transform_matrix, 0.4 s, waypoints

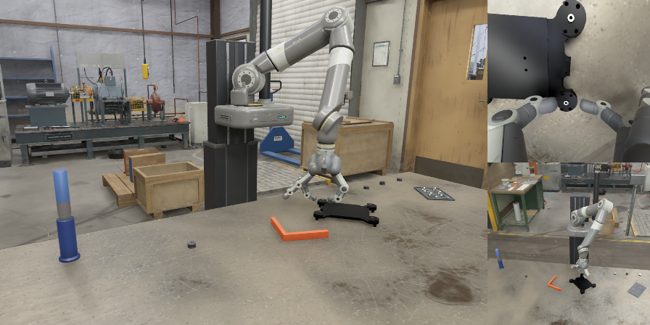R 439 75 20, -1 -1 -100, -73 -69 2, 36, tips 0 -31 158, 30 125 157, 0 29 160, -30 125 157. Base. Camera 1325 -763 426, -84 49 -22, 50 86 0
matrix: 0.685 -0.728 -0.008 0.439 -0.728 -0.685 -0.015 0.075 0.005 0.016 -1.000 0.020; gripper: 0.036; thumb: 0.000 -0.031 0.158; index: 0.030 0.125 0.157; middle: 0.000 0.029 0.160; ring: -0.030 0.125 0.157
base: 0.000 0.000 0.000

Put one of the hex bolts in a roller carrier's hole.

matrix: 0.928 -0.374 -0.001 0.459 -0.374 -0.928 -0.007 0.079 0.001 0.007 -1.000 0.099; middle: 0.000 0.028 0.160; ring: -0.030 0.124 0.157
